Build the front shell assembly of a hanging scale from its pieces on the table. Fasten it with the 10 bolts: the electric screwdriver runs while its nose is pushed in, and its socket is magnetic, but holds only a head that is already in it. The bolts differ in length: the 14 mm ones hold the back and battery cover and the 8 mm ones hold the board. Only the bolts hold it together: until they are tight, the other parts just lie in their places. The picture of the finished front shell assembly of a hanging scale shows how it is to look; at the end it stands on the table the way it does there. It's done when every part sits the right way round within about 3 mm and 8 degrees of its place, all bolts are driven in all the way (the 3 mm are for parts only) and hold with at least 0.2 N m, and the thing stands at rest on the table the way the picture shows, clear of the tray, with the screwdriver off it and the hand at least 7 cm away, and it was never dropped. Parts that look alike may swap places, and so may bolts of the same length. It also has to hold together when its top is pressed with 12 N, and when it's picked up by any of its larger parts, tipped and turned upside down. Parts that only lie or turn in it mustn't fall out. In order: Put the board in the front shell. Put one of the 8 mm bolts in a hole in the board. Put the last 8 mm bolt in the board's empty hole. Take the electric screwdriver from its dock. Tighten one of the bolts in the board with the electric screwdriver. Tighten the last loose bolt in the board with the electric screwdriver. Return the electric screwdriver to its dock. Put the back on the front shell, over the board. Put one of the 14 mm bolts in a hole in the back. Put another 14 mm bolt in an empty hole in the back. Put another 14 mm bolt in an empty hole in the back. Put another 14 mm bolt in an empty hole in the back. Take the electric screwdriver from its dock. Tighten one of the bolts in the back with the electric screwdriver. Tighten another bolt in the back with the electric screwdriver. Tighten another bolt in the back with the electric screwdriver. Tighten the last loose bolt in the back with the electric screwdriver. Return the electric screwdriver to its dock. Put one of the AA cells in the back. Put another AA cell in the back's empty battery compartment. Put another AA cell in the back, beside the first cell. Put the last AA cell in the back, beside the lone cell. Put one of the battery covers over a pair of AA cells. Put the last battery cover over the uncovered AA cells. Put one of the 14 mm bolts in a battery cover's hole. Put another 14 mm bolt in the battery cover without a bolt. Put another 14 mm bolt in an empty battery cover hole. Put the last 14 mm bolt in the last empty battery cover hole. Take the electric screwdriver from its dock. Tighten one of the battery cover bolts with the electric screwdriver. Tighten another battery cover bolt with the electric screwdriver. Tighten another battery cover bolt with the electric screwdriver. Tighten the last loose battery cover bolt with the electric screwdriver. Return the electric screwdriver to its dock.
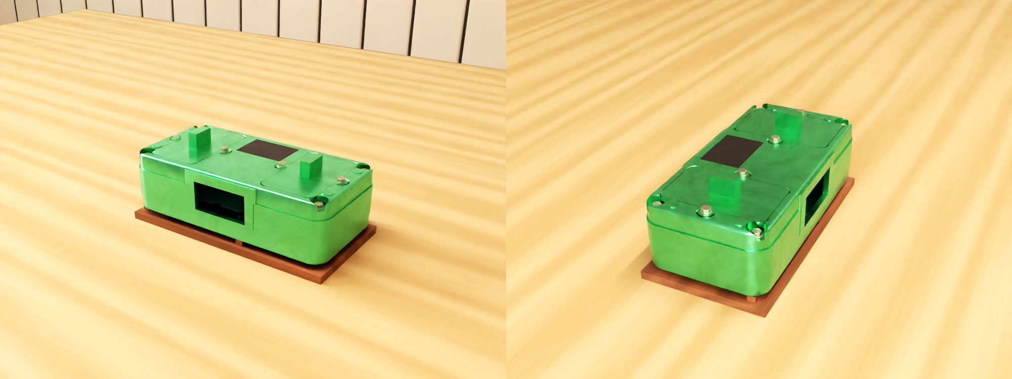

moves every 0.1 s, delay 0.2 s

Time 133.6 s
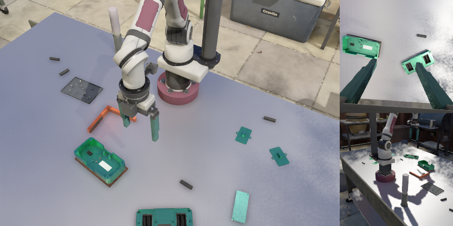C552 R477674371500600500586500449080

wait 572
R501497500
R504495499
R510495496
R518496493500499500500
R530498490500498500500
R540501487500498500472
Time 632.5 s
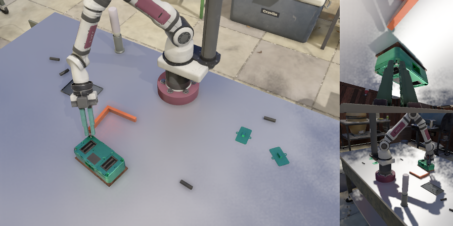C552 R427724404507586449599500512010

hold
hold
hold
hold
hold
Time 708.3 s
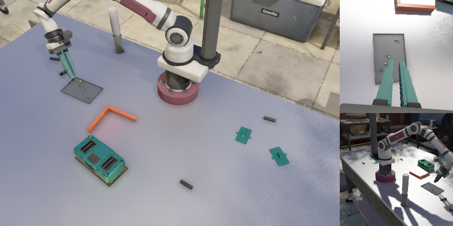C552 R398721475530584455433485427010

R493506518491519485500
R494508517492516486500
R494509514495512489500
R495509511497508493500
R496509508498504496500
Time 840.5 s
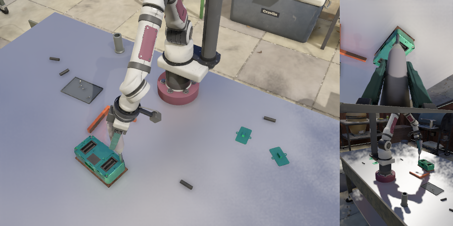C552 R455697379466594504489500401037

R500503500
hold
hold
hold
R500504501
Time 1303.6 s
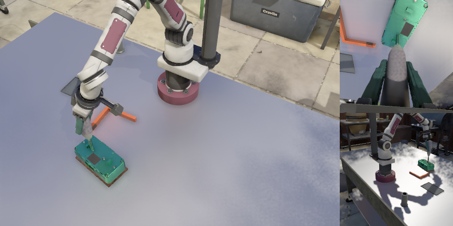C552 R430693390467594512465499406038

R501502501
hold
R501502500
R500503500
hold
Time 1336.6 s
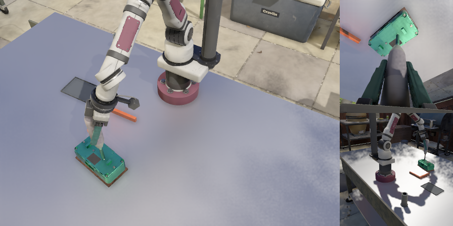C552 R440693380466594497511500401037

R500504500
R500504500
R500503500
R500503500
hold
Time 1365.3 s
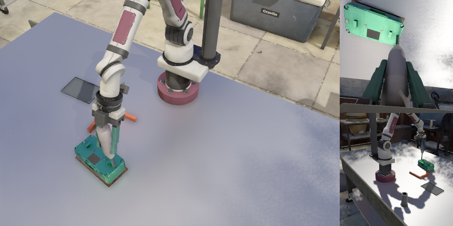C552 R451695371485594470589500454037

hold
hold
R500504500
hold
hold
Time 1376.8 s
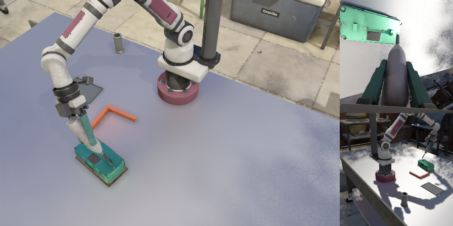C552 R437691375521589460581461456037

R474489532505499519500
R472492534506499520500
R476497530506500517500
R482502523505500512500
R488507515503500508500
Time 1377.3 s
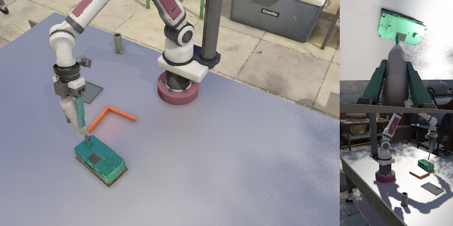C552 R425686390492594468589492455037

R494509507502500504500
R499507503
R500503501
hold
hold
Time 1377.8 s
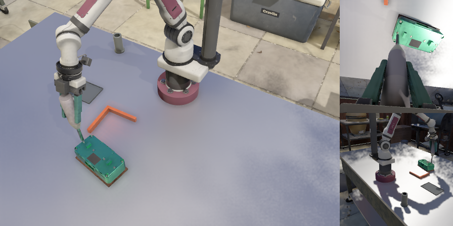C552 R422690394485595471589500455037

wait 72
R500500500
R500502501
R500503502
R500503502
R500503501
R500503501
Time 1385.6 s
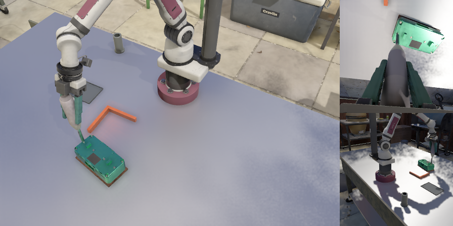C552 R422691394486595471589500455037

hold
R500500500
R500500500
R500500500
R500500501
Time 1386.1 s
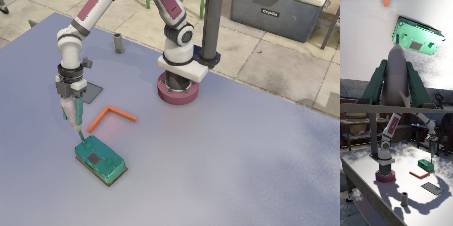C552 R422693395486595471589500455037

R500501500
R500501500
R500501500
R500502500
R500503500
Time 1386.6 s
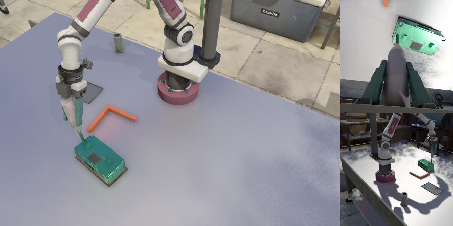C552 R422693395486595471589499455037

R501504501
hold
R500503500
hold
R500503500
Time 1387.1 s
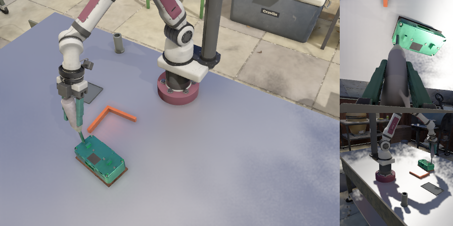C552 R422694395485594470589500455037

hold
R500504500
hold
hold
hold
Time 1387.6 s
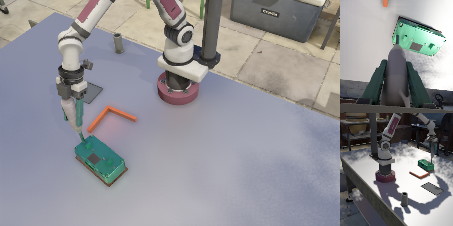C552 R422694395486595471589499455037

hold
R500504500
hold
hold
hold
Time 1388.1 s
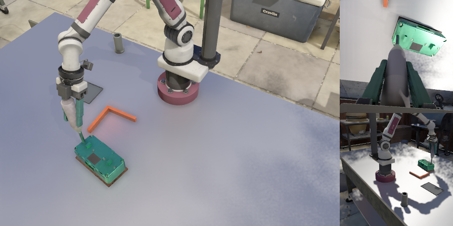C552 R422695395486595471589499455037

hold
hold
R500504501
hold
hold
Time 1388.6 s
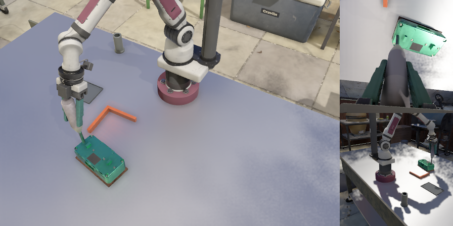C552 R422695395486595471589499455037

hold
hold
hold
hold
R500504500
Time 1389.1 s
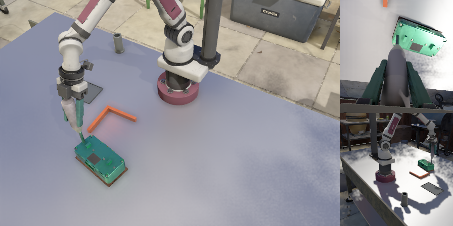C552 R422695395486594470589499455037

hold
hold
hold
hold
hold
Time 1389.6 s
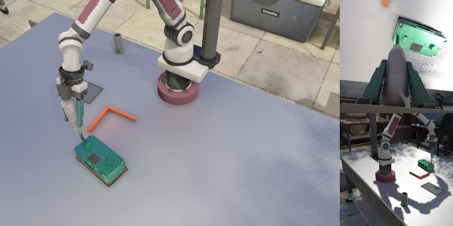C552 R422695395486594470589499455037

hold
hold
R501504500
hold
hold
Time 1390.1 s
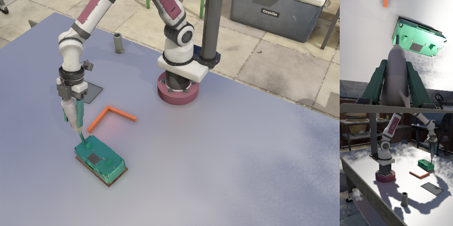C552 R422695395486594470589499455037

hold
hold
hold
R500504500
hold
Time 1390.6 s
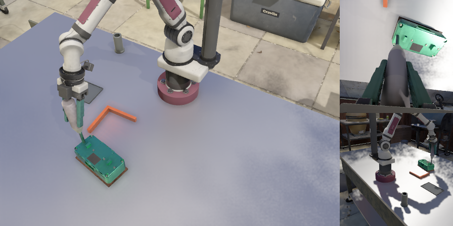C552 R422695395485594471589500455037

hold
hold
hold
hold
hold
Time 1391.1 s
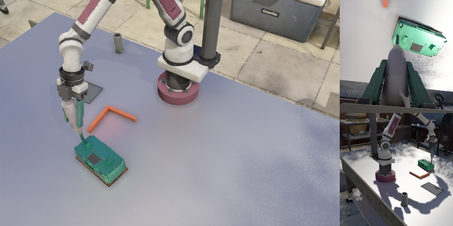C552 R422696395485594471589500455037

hold
hold
hold
hold
hold
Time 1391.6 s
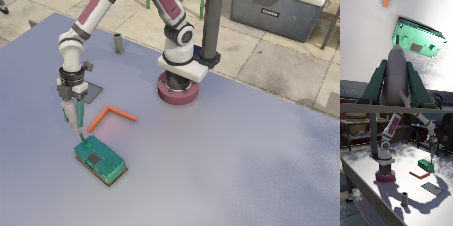C552 R422696395485594471589500455037

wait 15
R500502500
R500501500
R500500500
R500499500
R501499500
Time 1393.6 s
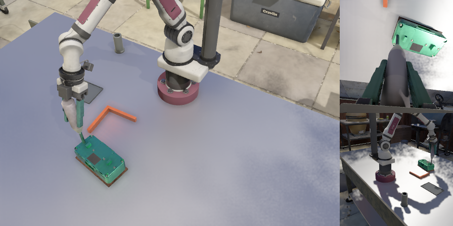C552 R422695395485594471589500455037

R501500499
R501501498501500501500
R502501496502500501500
R503501494503500501500
R504501493504500501500
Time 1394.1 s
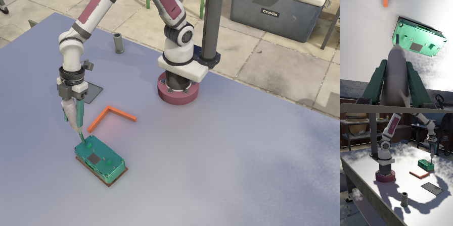C552 R422695394484595472589502455037

R505502491505499502500
R505502491505499502500
R505502490505500502500
R505503489506500503500
R505503489506500503500
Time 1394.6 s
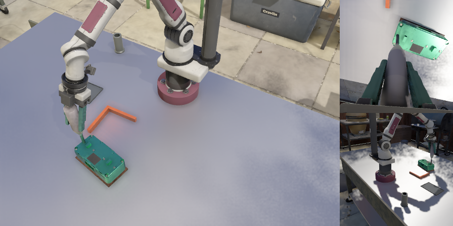C552 R424695390479596484589512456037

R504503489505499502500
R504504490505499502500
R504504491505500502500
R504504492504500502500
R503503494503499502500
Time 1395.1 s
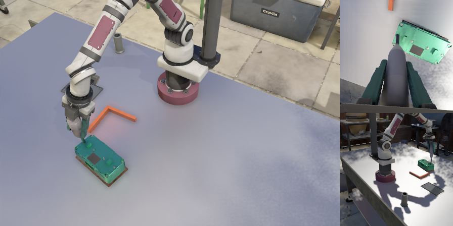C552 R426697386472596501587526459037

R502502495502499501500
R501502497502500501500
hold
R500501500500500500500
R500500500
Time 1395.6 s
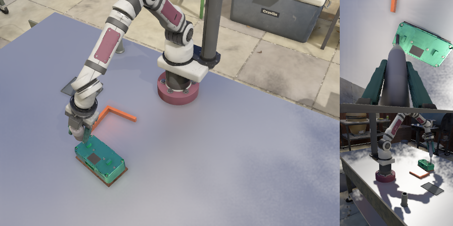C552 R427698383468594509586533462037

R500500499
R500499499
hold
R500498499
R500496498
R501495498
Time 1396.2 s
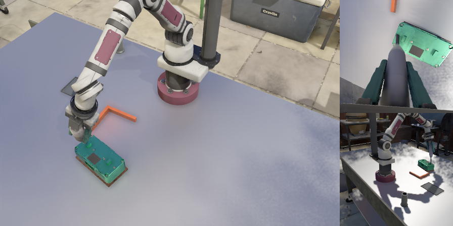C552 R427698383468594509586533462037

R501494498
R501495499
hold
R500499500
hold
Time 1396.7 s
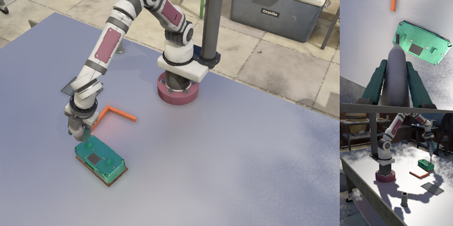C552 R428696382468594509586533461037

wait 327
R500495500
R500490501
R499484503
R496480507499501500500
R493478519498503501500
